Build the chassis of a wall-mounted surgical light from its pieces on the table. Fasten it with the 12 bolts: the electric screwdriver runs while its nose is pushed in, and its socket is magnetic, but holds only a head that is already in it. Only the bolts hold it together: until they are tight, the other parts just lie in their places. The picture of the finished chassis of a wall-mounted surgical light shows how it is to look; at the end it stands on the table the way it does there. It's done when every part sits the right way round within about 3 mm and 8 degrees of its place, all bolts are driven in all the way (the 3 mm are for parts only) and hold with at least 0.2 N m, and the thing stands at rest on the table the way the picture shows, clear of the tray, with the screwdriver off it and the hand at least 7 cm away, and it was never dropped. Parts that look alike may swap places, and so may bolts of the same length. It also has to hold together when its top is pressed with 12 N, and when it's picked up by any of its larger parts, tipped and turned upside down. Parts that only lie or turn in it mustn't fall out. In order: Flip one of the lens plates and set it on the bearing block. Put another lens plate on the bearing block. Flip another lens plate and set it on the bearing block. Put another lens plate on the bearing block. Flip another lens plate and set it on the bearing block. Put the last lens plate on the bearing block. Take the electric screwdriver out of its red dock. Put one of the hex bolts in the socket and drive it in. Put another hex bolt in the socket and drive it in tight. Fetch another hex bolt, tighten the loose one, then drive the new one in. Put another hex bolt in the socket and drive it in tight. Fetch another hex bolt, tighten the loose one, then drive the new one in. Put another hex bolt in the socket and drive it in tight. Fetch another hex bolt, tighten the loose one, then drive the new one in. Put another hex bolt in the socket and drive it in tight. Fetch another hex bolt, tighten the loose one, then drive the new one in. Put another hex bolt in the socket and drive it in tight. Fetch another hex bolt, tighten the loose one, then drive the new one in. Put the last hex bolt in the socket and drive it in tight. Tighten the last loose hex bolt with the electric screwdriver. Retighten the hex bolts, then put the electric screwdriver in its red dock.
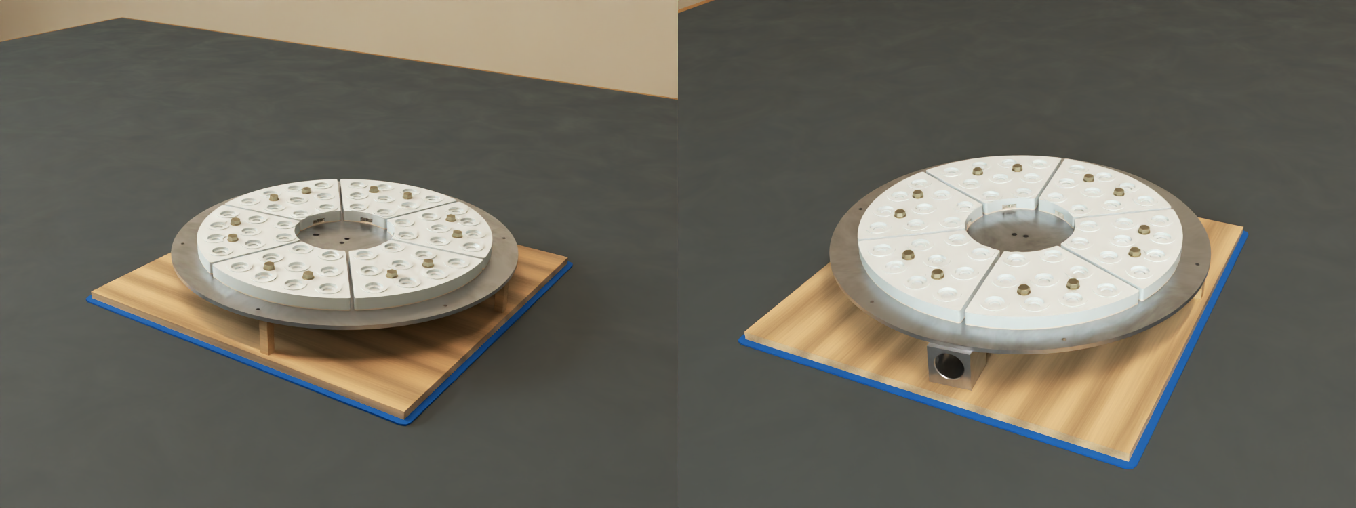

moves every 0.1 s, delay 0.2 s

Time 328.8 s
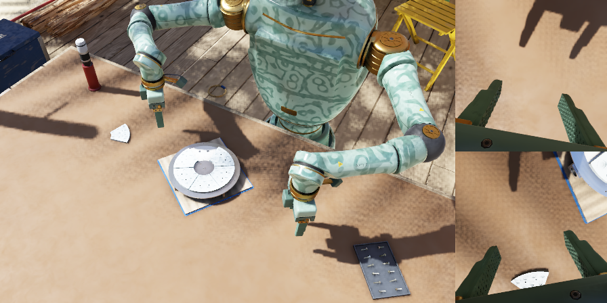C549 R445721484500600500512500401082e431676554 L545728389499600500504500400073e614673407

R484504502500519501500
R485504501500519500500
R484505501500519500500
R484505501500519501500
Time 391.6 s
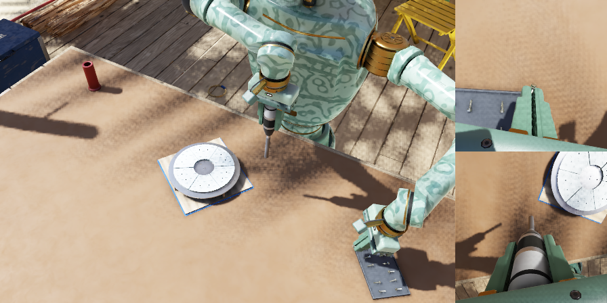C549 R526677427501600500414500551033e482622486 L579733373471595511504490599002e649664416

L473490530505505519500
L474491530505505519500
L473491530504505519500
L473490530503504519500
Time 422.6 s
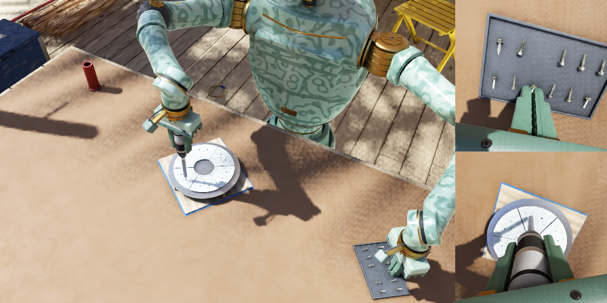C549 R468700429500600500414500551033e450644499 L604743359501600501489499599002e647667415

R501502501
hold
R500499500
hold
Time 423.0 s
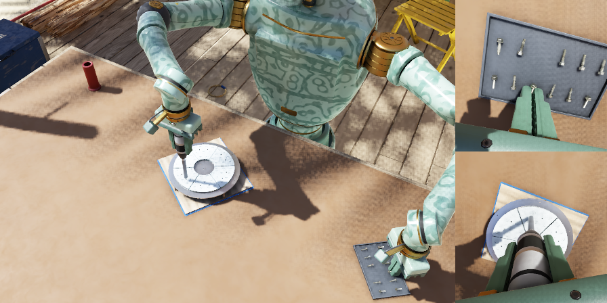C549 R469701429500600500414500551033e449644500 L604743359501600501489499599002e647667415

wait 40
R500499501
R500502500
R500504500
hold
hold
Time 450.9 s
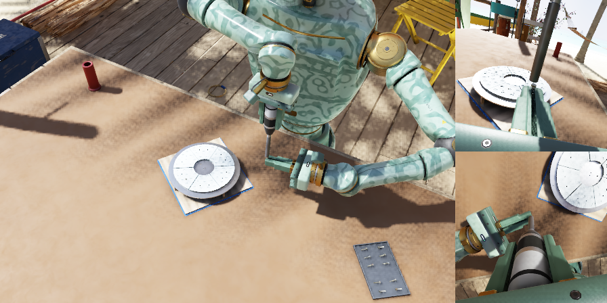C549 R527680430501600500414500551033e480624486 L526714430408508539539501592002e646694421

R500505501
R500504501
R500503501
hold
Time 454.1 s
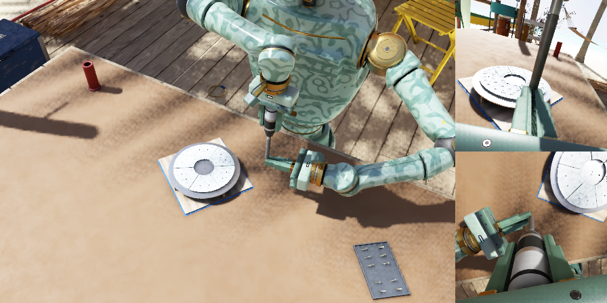C549 R527681430501600500414501551033e479625486 L526714430408508539539501592002e646694421

L500499501500500500497
hold
L500499500499500500497
L503500499499500500497
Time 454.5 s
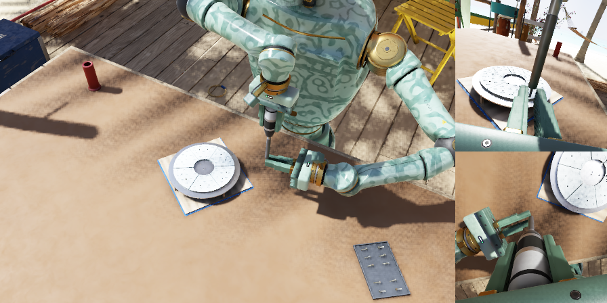C549 R527681430500600500414500551033e479625486 L526714431408508539539501592011e646694421

R501499501 L507500498
L513499495501500499497
R500498501 L519499492501500498500
R496499501 L524501487500499494500
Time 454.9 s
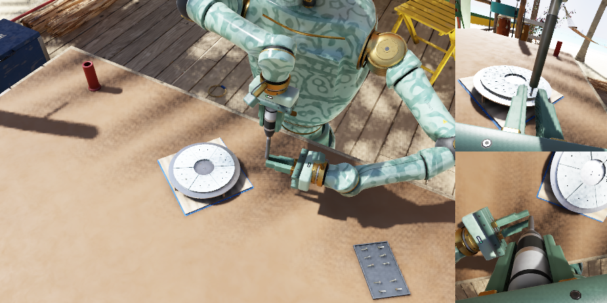C549 R527681430501600500414500551033e479625486 L527714430408508539539501592012e647693421

R490500501 L527504485500499490500e517474502
R479502502 L528506482501499485500
R469504502 L529508480501499482500
R459506502 L529509480501499481500
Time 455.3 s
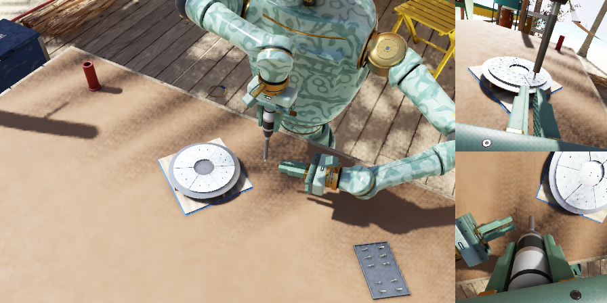C549 R525682430500600500414500551033e478625487 L537715425409516538538498592008e654686422

R453507502 L529509480501499481500
R450508503 L529509480501499480500
R449508504 L529509480501499480500
R449508504 L529509480501499480500
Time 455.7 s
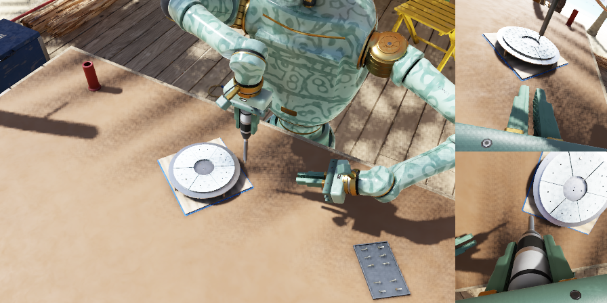C549 R509685431501600500414501551033e467628491 L549718416415538537535487593008e659676423

R450508503 L529509480501499480500
R450508502 L529509480501498480500
R450508503 L529508480500497480500
R455510503 L530508480499497480500
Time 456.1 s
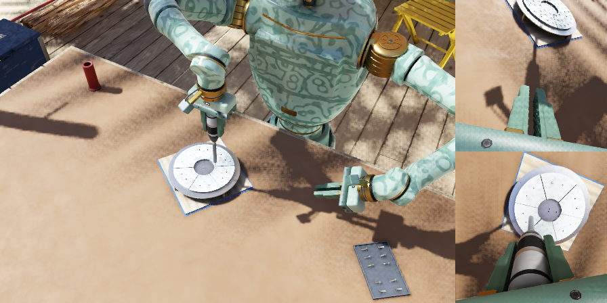C549 R488689433501600500414501551033e455634499 L560722407429560536528477593008e661671424

R463511502 L530507479498496481500
R475511501 L530508478497495481500
R486510501 L531507478497495481500e496491497
R494509501 L531507478497495481500
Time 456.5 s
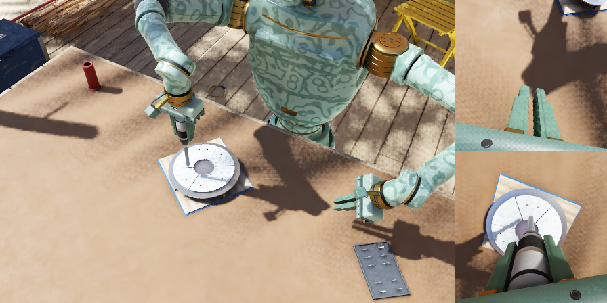C549 R469693434501600500414501551033e448639504 L573726398446578532515472595008e660669423

R499507501 L531507479496495481500
R501506501 L531507479496495481500
R501502500 L530506479497495481500
R501500501 L529506480497495482500
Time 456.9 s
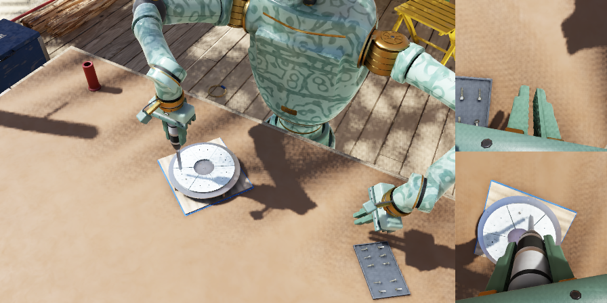C549 R465698434500600500414500551033e446642505 L585730388466591524500474597008e659666422

R501500501 L527507481497495483500
L522509485497497486500
L515511489498498490500
L509510495499499494500
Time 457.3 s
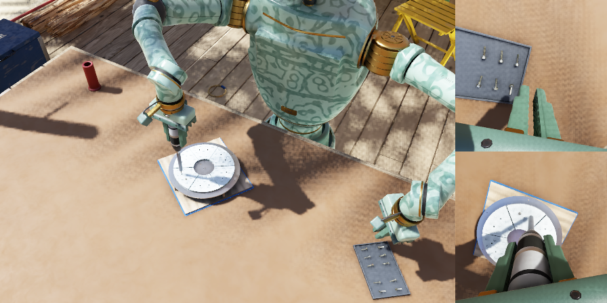C549 R465699434500600500414500551033e446643505 L597733379488598518486480597008e656664420

L504508498
L501505500
hold
hold
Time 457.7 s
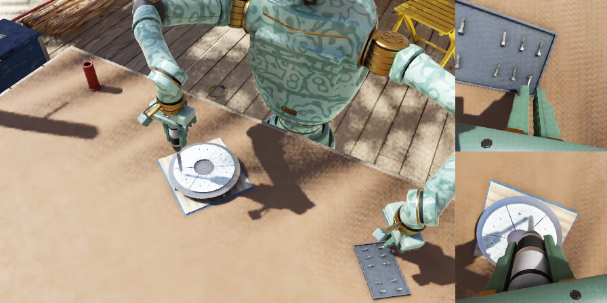C549 R465699434500600500414500551033e446643505 L602737376498599517483483597008e654665419

hold
L500499501
hold
hold
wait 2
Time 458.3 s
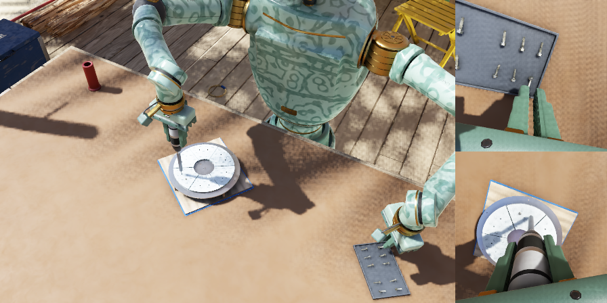C549 R465699434500600500414500551033e446643505 L602737376498599516483483597008e653665418

hold
hold
hold
hold
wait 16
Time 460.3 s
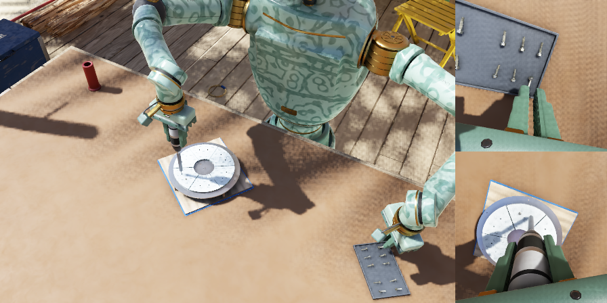C549 R465699434500600500414500551033e446643505 L602737376498599516483483597008e653665418

hold
hold
hold
hold
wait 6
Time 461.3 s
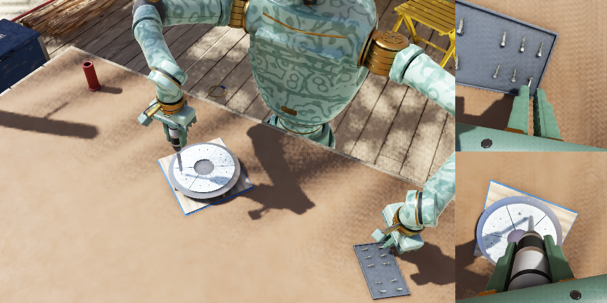C549 R465699434500600500414500551033e446643505 L602737376498599516483483597008e653665418

hold
hold
hold
hold
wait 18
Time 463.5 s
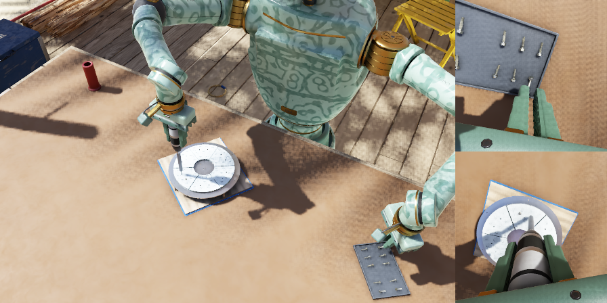C549 R465699434500600500414500551033e446643505 L602737376498599516483483597008e653665418

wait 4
R501501501 L500501501
R502504501 L500504501
R501504501 L501507501
L501509501500501500500
L500509501
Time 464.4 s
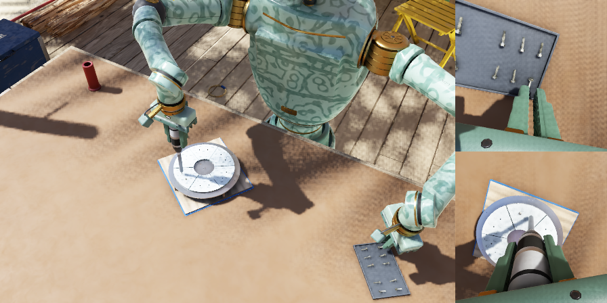C549 R465701434500600500414500551033e446643505 L602739376498599516483483597008e653665418

R500498501 L500508500
L500505500
L501503501
hold
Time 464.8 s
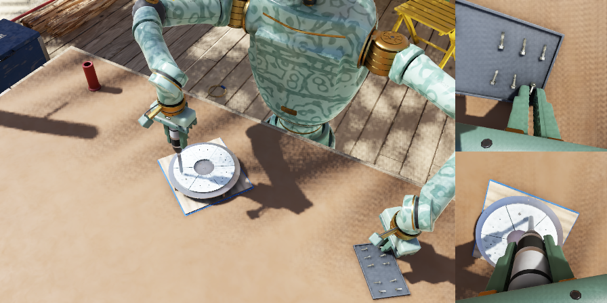C549 R465701434500600500414500551033e446644505 L602743376498599517484483597008e653667418

L501500501
L501500501500500500497
hold
L501500501499500499500
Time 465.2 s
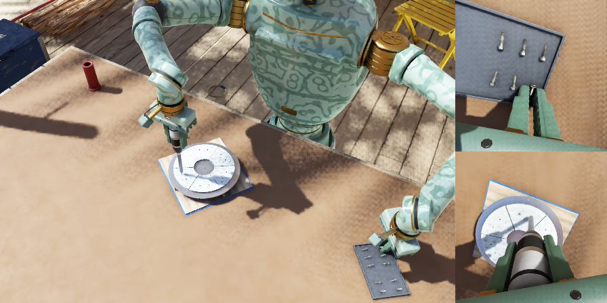C549 R465701434500600500414500551033e446644505 L602743376498599516484483597008e653667418

L501502499497500499508
L501503498494500498500
L501503499491500498500
L501503501489500498500
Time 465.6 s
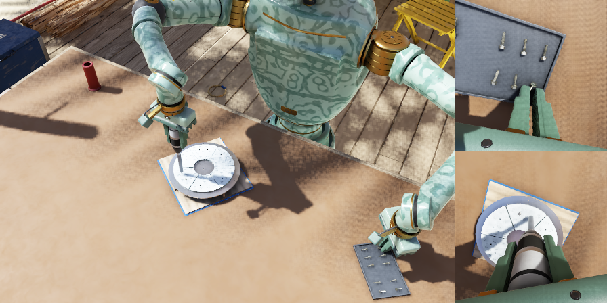C549 R465701434500600500414500551033e446644505 L602743376498599513484487598006e653667418

L501503502492500499500
L500501501
hold
hold
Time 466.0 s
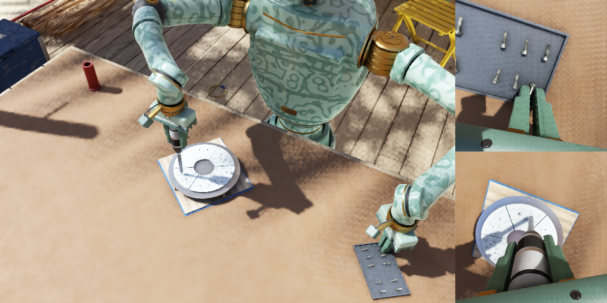C549 R465701434500600500414500551033e446644505 L602743376501600501484499599006e656667420

L500500500500500500497
hold
hold
hold
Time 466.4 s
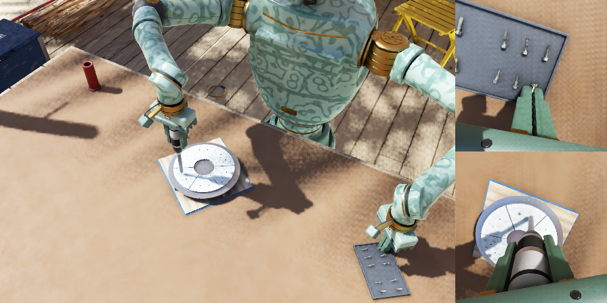C549 R465701434500600500414500551033e446644505 L602743376501600501483499599002e656667420

hold
hold
hold
hold
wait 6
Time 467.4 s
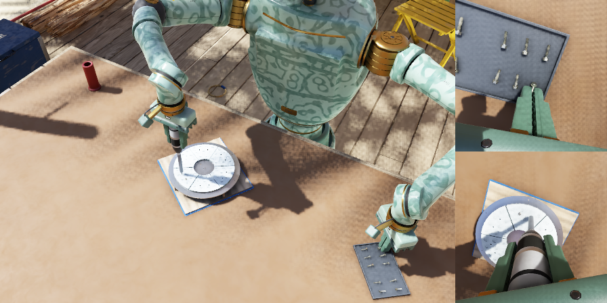C549 R465701434500600500414500551033e446644505 L602743376501600501483499599002e656667420

hold
hold
hold
hold
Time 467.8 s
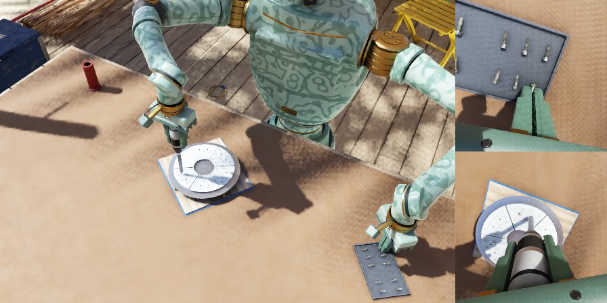C549 R465701434500600500414500551033e446644505 L602743376501600501483499599002e656667420

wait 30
R500501500
R500504500
hold
hold
R500499501
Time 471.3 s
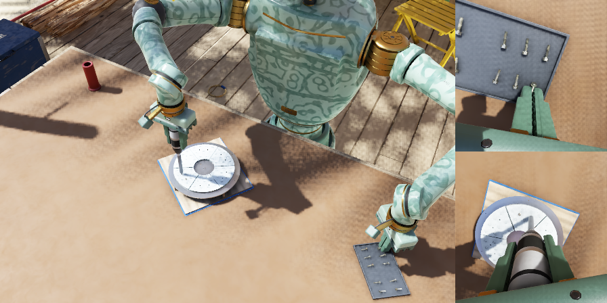C549 R465702434500600500414500551033e446644505 L602743376501600501483499599002e656667420

hold
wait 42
R500500501 L500499501
R500502501 L500495501
R500504501 L499490501
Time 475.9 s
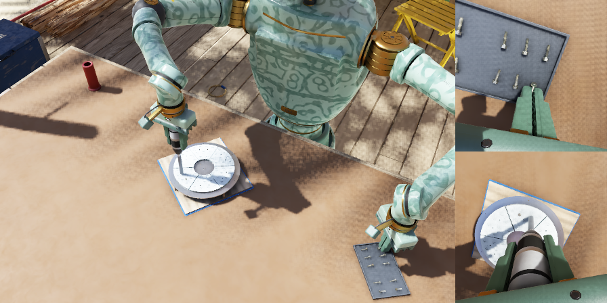C549 R465702434501600500414501551033e445645505 L602743376501600501483499599002e656667420

R500506500 L496485503501501502500
R500506500 L490483506502503505500
L484484510504505509500
L478488514505507512500
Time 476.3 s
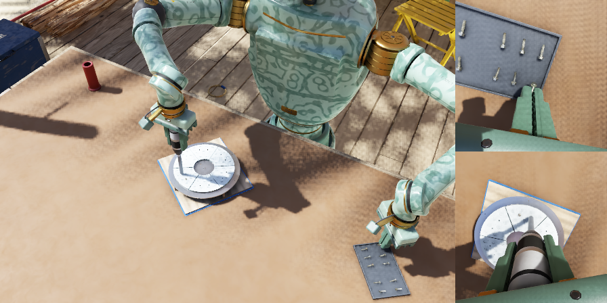C549 R465703434500600500414501551033e445645505 L601740377500600501484499599002e657666421

R500504501 L474491517506508514500e503498501
L472492519507508515500
L470492520507508516500
L470491520507509516500
